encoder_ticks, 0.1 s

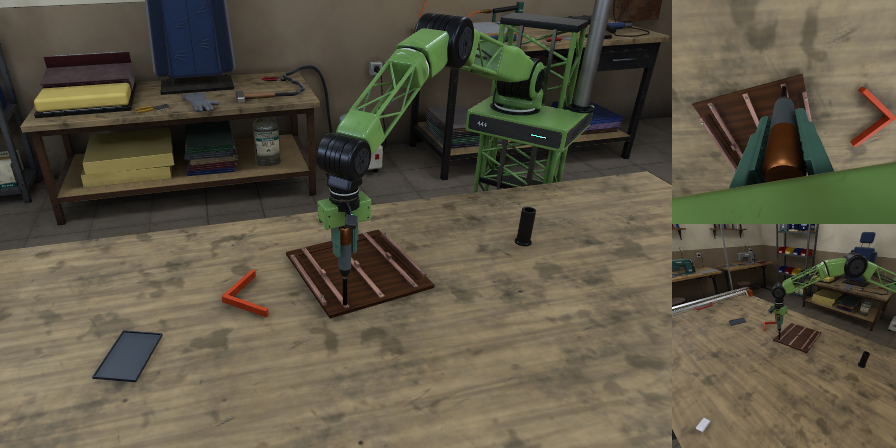R joints -2 65 50 1 64 120, 1140 31 163, 0 1 -100, 88 -48 -1, 30. Torso joints 700. Base. Camera 2019 680 874, -69 -53 -50, -60 80 -1
2030,2793,2620,2054,2777,3413,30,700,0,0,2048

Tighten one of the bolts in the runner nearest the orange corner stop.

2031,2796,2622,2056,2773,3413,20,700,0,0,2048
